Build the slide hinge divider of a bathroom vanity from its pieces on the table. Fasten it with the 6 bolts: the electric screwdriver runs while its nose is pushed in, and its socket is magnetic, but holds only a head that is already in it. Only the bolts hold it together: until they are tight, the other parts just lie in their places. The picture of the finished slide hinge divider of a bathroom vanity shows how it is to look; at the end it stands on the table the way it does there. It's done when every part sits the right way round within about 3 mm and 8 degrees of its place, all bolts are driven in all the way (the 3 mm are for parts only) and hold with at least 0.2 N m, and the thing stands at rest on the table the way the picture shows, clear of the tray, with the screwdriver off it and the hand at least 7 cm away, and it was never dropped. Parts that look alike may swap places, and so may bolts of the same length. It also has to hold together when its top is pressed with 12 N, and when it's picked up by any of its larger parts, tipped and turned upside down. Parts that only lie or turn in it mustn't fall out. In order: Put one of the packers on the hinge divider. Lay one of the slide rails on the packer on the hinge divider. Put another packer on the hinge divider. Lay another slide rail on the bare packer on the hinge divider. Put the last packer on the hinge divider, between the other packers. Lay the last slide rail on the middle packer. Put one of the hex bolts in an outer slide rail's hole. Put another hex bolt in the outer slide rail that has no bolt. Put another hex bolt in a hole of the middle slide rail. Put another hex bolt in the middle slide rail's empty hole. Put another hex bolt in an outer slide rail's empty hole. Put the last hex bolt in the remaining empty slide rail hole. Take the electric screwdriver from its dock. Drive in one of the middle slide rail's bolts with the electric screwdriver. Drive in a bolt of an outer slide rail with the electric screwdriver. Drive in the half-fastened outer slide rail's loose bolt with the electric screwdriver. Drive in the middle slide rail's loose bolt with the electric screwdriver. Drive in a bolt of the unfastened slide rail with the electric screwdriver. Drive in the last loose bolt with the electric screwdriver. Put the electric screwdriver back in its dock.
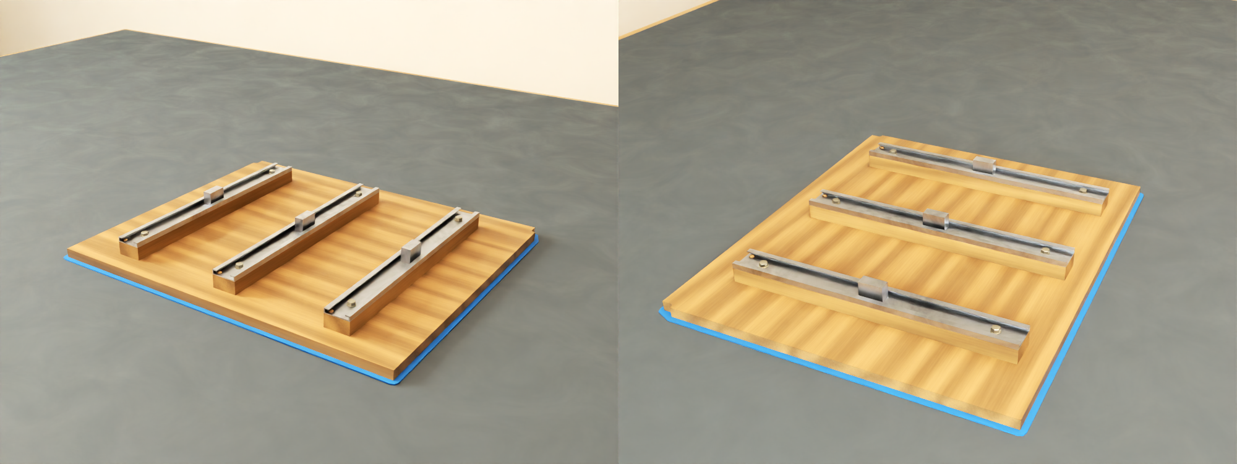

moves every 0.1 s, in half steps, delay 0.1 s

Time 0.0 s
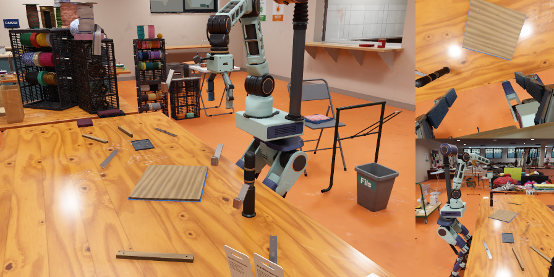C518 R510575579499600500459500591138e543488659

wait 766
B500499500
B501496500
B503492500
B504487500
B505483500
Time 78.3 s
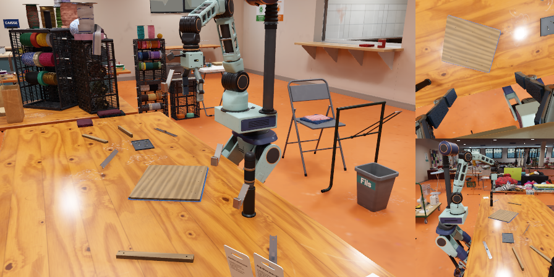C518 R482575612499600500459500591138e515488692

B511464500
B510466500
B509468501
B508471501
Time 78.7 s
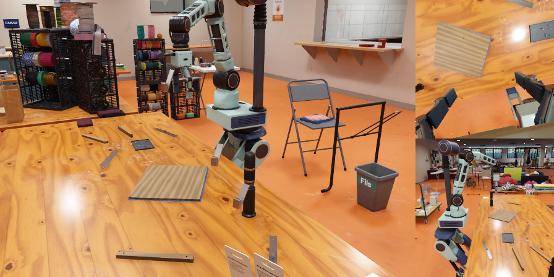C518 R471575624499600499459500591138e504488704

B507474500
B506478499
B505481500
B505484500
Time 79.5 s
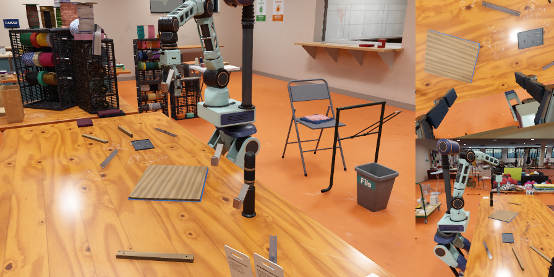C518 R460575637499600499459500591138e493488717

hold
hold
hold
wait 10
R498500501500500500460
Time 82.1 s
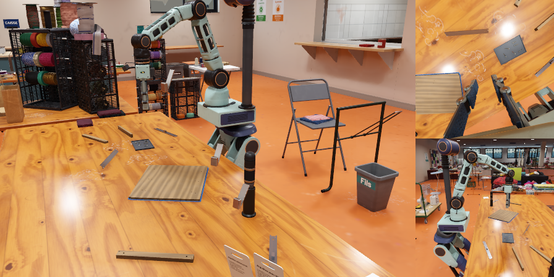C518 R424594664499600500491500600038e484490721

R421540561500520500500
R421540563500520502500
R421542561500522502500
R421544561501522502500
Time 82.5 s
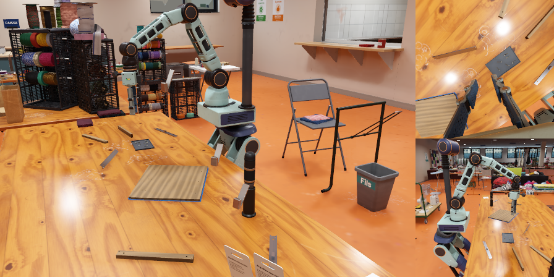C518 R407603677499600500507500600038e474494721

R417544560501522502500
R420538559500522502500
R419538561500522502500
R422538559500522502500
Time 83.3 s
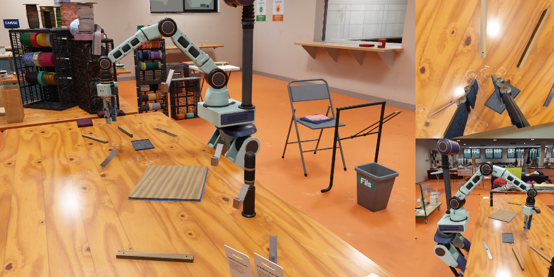C518 R372621704500600501539499592038e449510723

R420540557500522502500
R419542554500522502500
R426540552500520502500
R432542549501518502500
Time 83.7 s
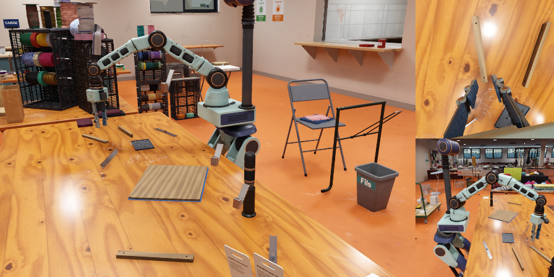C518 R354630716500600501554499584038e436524727

R445542540501514502500
R458540527500510502500
R471534518499506504500
R483530510501504502500
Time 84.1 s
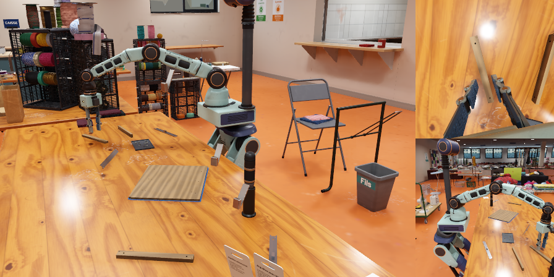C518 R344639724500600501562499579038e427540730

R493520502
R498512500500500502500
hold
hold
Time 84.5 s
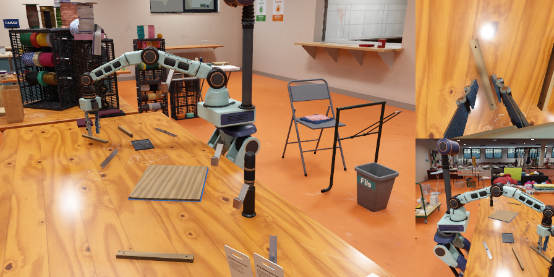C518 R342642725499600501563500578038e425544730

hold
hold
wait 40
R500504500
R500508500
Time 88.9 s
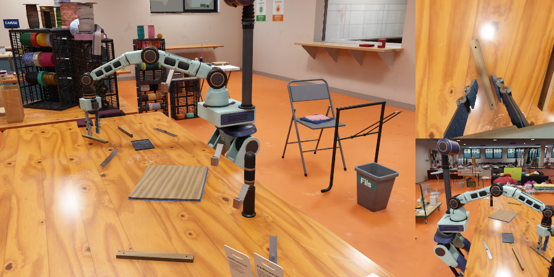C518 R342642725499600501563500578038e426544730

R500516500
R502522500
R500524500
R500520500
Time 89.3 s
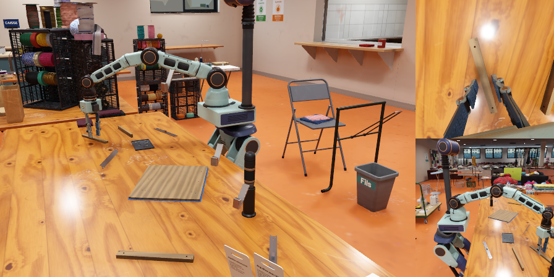C518 R342646725499600501563500578038e425545730

R500516500
R500512500
hold
hold
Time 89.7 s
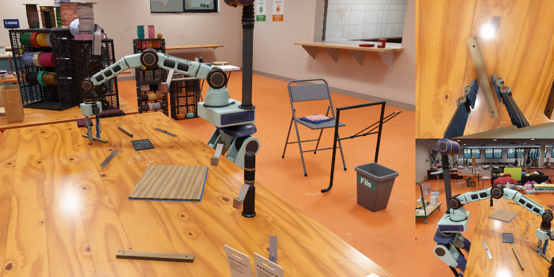C518 R342649725499600501563500578038e424547730

R500498498500500500462
hold
R500500500
hold
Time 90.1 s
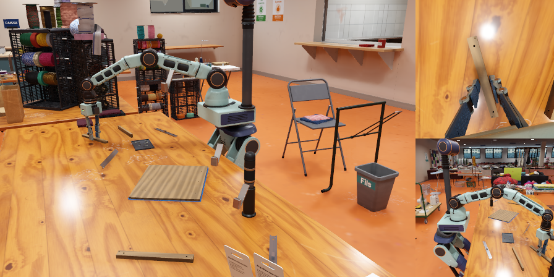C518 R342649725499600501563500578021e424547730

hold
hold
hold
hold
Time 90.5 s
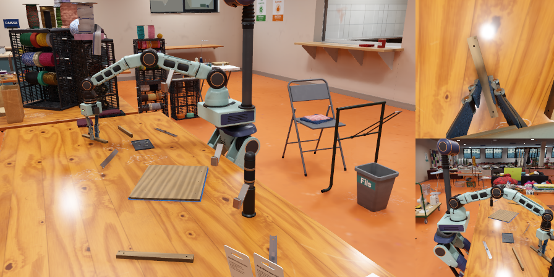C518 R342649725499600501563500578020e424547730

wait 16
R500498500
R500494500
R500486500
R500474500
R500464500
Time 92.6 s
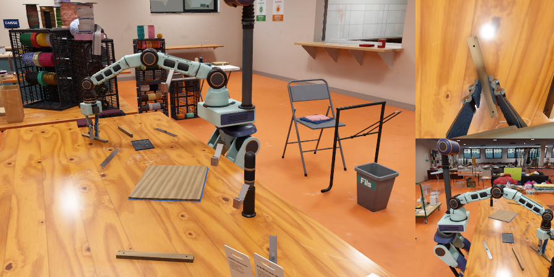C518 R342648725499600501563500578020e425546730

R500458500
R500456500500500498500
R500462502
R500470500
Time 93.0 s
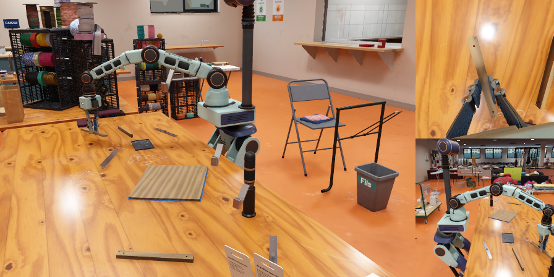C518 R342639725499600501563500578020e426542730

R500480500
R500490500
R500498500
hold
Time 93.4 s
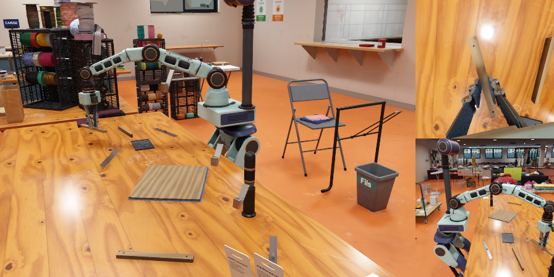C518 R342635725499600501563499578020e427541730

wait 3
B500502500
B500506500
B500513500
B500520500
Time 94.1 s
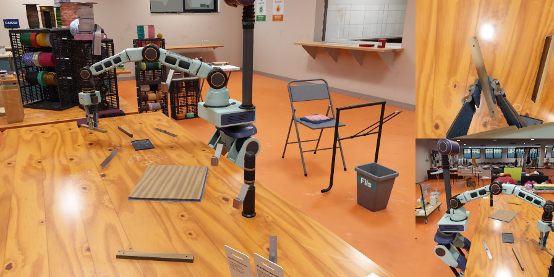C518 R343635724500600501563500578020e427541729

B500525499
B501529499
B501533500
B501534500
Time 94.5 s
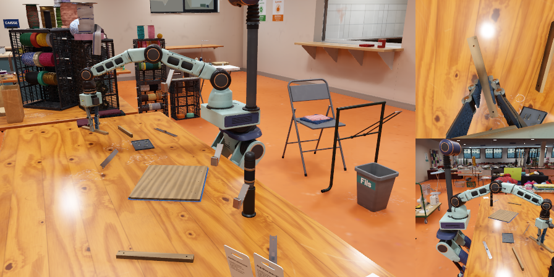C518 R347635714499600501563500578020e431541720

B500534499
B500532499
B500529500
B500524500
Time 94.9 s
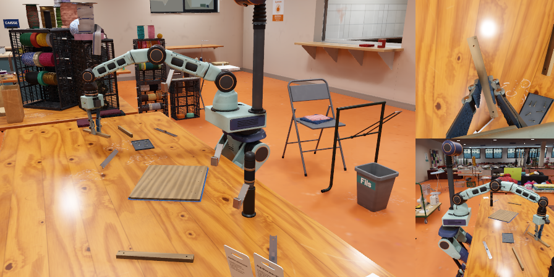C518 R353635700499600501563499578020e437541707

B500518500
B501512500
hold
hold
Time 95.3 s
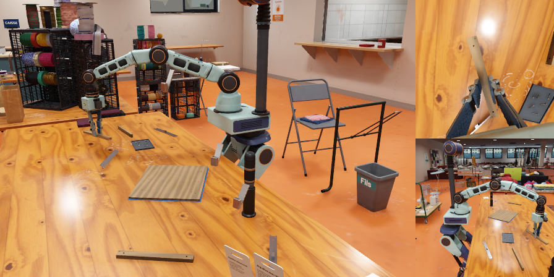C518 R356635694499600501563499578020e441541699

hold
hold
hold
hold
hold
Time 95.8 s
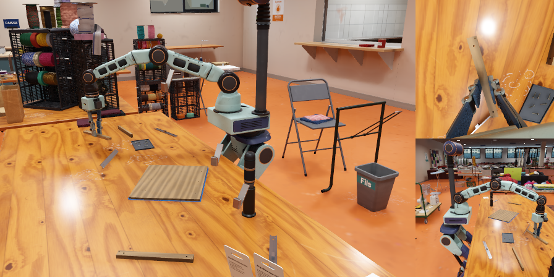C518 R356635694499600501563499578020e440541699

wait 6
R502500499
R510500492500498500500
R521500482500496500500
R536498470500494500500
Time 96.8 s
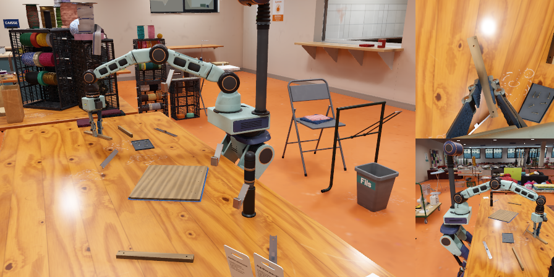C518 R357635693499600501562500578020e441540698

R554498457500492500500
R568498447500490500500
R579500439500488500500
R582500435500486498500
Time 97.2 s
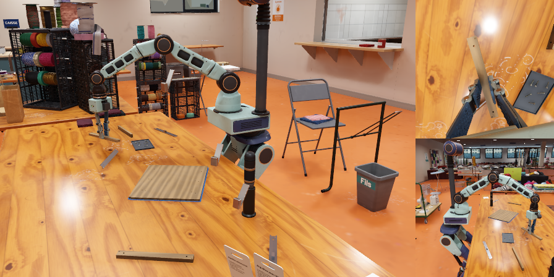C518 R370635683499600501557500582020e447528694

R582500435500488498500
R584500434500488498500
R582500433500488498500
R582502433500486498500
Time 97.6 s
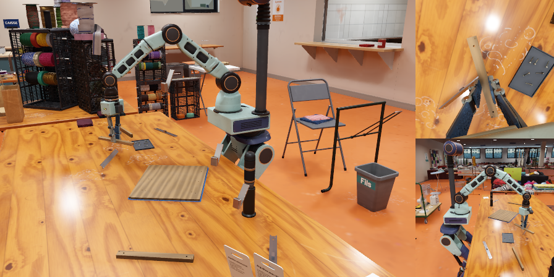C518 R388635668498600501548500587020e457516688

R582502435499488498500
R585500436498488500500
R585498436500488500500
R586500434500486498500
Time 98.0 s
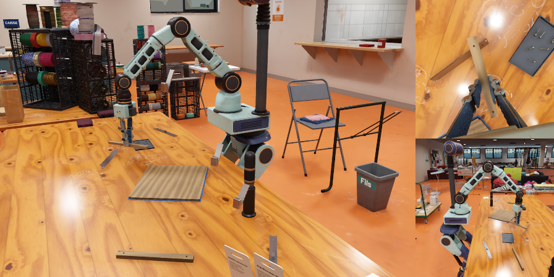C518 R406635654498600501540500592020e467509682

R583500436500486498500
R583500436500488498500
R585498436500488500500
R583500438500488500500
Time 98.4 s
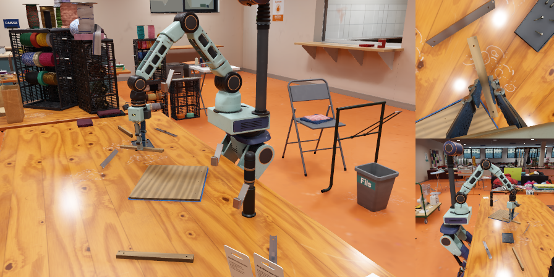C518 R425635639498600501531499595020e476504676

R581498437499488498500
R583500438499488498500
R583502438500486500500
R581502437500486500500
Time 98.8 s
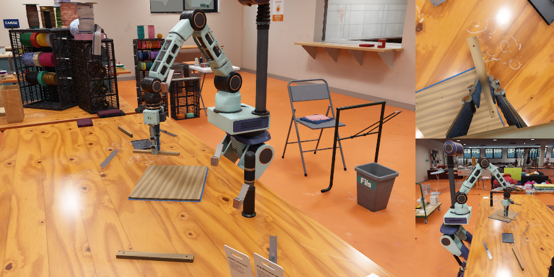C518 R443635626498600501522500598020e484502671

R577504438499488498500e520502478
R569506445499490498500
R559508453500492500500
R546514464500492500500
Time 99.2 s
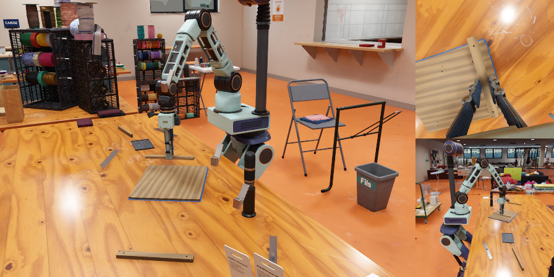C518 R459636613499600501513500599020e489502665

R533520475
R520526486
R510528492498498500500
R505524497
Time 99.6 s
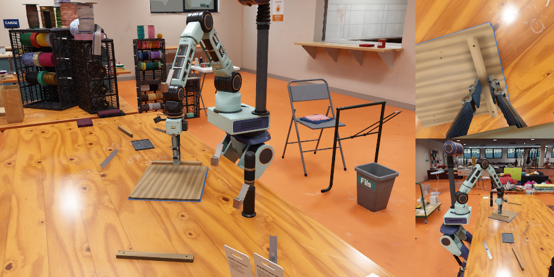C518 R465641608499600501510500599020e491504660

R502520500
R500514500
R498508500
hold
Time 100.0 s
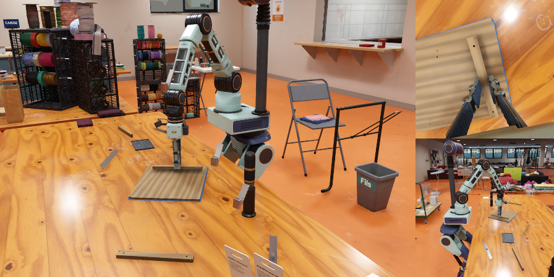C518 R465645608499600500509500600020e490506658

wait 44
R500502500
R500504500502500500500
R502508500
R502510500
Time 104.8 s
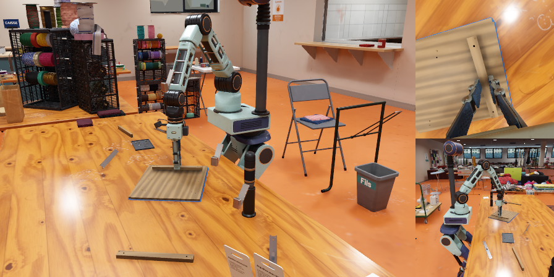C518 R465645608499600500509500600020e490507657

R502508500
R500506500
R500506500
R500506500
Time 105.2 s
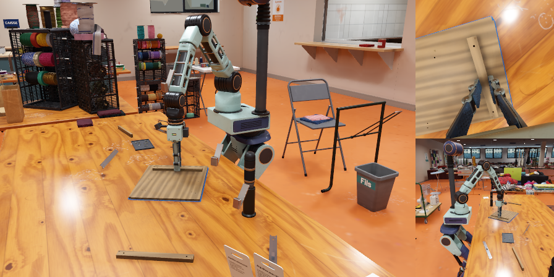C518 R465647608499600501510499600020e489507656

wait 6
R502502500
R502502500500500500518
R502500500
R500500500
